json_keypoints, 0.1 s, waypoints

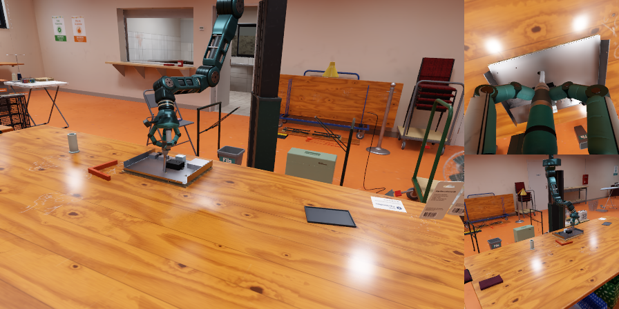R 352 364 120, 6 -6 -100, 27 -96 8, 24, tips 0 -21 134, 18 11 134, -17 10 133. Base. Camera 231 1474 494, -12 -93 -34, -99 11 5
{"arm": {"points": [345.3, 371.5, 239.1, 346.2, 385.3, 117.9, 358.1, 342.7, 121.2], "thumb": [0.0, -20.8, 134.5], "index": [18.2, 10.5, 133.8], "middle": [-16.9, 9.8, 133.3]}, "base": [0.0, 0.0, 0.000]}

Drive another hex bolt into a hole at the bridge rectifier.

{"arm": {"points": [326.2, 382.9, 237.2, 337.9, 384.0, 116.9, 345.4, 356.3, 120.8], "thumb": [0.0, -9.1, 125.7], "index": [5.0, 14.4, 127.9], "middle": [-1.9, -7.2, 117.3]}, "base": [-0.1, 0.0, 0.001]}
